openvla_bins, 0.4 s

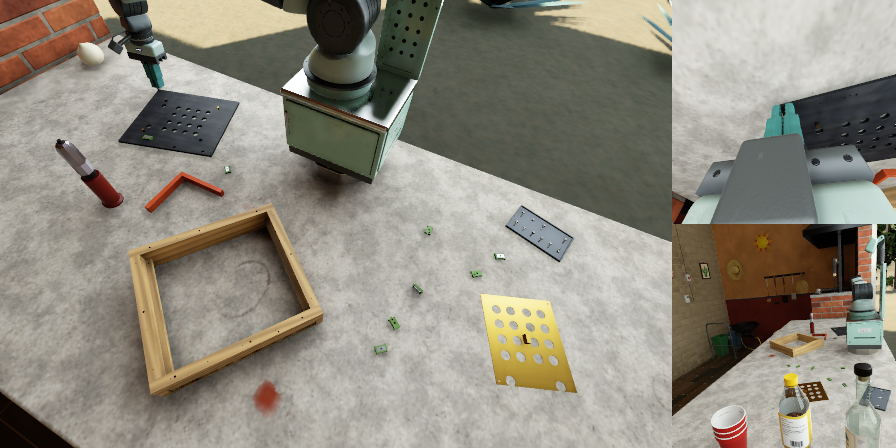R -577 -457 980, -9 64 77, 97 24 -8, 6. Camera 644, 6 -54 -84

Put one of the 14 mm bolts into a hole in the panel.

128 130 130 128 128 128 0
